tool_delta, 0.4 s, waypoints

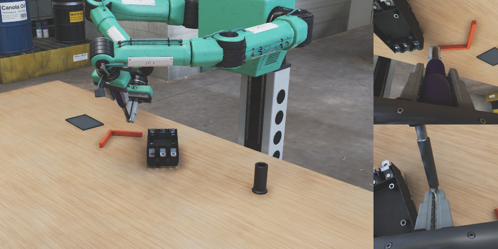R -188 587 1535, -14 76 -64, -98 0 22, 4. L -210 480 1444, 12 81 57, -93 -10 35, 35. Camera 1479, 0 37 93, 100 -1 0

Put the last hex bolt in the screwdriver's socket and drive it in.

R501500500500501500496 L500501502501500516466
